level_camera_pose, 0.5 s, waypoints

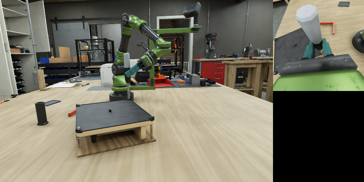R -44 87 834, -83 56 -5, -6 0 100, 28. Camera 301, -1 20 98, 100 3 0
R489522459417556495494500600028

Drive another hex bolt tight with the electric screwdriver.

R489522459417556495494500600000
